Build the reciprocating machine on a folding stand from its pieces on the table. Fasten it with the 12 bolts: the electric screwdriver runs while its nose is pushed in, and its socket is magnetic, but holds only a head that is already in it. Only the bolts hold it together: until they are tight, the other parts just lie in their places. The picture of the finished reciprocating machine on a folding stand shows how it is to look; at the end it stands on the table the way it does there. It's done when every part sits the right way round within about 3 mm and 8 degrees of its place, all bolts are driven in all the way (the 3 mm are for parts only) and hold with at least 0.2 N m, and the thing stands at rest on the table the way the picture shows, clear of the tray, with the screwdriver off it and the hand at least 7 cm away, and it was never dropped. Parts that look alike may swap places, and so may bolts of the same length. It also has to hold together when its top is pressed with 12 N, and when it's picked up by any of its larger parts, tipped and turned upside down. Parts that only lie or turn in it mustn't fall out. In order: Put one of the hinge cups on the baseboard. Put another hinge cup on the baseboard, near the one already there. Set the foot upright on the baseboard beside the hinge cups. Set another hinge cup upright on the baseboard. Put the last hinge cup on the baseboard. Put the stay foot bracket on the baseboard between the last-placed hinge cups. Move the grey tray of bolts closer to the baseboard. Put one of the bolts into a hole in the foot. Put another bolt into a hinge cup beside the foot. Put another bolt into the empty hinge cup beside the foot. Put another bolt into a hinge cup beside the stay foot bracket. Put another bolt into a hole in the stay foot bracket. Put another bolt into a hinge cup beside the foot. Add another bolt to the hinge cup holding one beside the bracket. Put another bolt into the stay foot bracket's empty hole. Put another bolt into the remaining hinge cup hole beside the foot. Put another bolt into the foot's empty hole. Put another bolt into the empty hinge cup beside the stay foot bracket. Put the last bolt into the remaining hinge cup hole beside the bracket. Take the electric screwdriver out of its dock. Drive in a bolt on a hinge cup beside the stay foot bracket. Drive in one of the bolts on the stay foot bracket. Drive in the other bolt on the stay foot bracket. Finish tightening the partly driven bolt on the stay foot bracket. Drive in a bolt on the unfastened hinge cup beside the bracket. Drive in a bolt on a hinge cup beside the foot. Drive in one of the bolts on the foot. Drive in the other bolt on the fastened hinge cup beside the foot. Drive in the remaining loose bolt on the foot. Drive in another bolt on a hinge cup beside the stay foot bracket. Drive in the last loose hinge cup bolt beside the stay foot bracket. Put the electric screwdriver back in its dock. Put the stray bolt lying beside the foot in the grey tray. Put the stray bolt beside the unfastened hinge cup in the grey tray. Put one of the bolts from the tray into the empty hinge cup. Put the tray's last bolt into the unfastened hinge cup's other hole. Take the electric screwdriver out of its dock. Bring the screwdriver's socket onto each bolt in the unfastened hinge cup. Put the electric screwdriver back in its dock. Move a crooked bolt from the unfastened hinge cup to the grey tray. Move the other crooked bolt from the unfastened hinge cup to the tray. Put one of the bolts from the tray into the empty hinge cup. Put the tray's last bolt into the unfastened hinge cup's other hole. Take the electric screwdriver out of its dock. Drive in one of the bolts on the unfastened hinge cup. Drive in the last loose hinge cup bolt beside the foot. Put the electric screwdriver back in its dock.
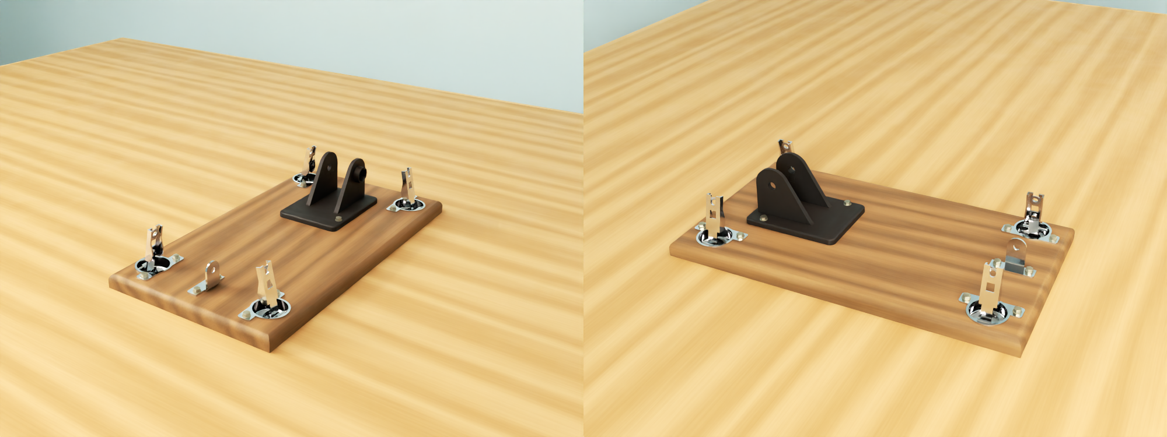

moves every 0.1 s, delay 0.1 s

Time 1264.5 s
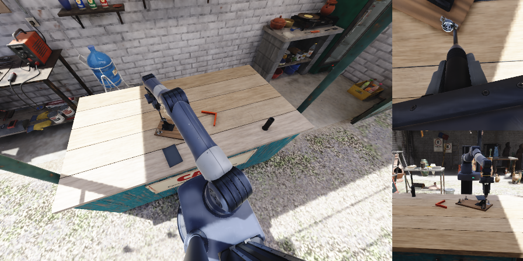C556 R425672415492599513417501444032e476591340

hold
hold
hold
hold
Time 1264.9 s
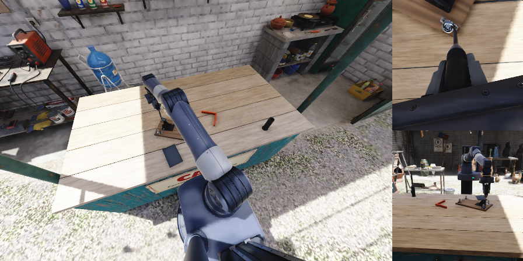C556 R425672415493599512417501444032e476591341

hold
hold
R501498500
R501497501
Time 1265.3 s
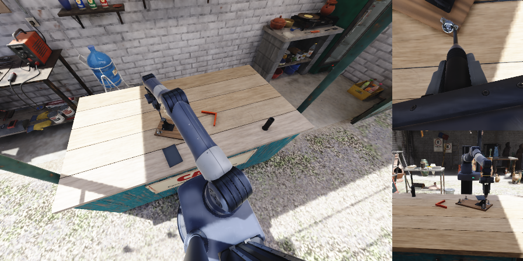C556 R425672415493599512417501444032e476591341

R501496501
R502494500
R502492499
R501490499
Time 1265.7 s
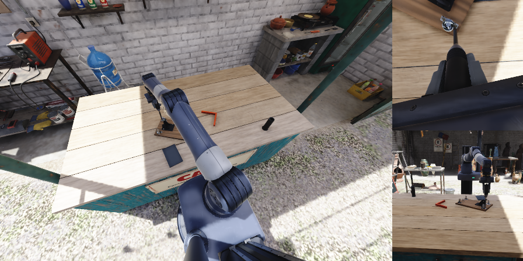C556 R425671415493599512417501444032e477592341

R501487499
R501484498
R501484496
R500485495
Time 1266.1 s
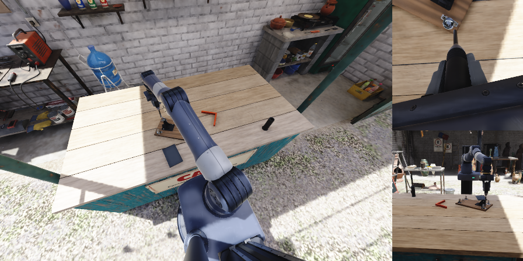C556 R425666415493599512417501444032e477589340

R500487496
R501491497
R501495498
hold
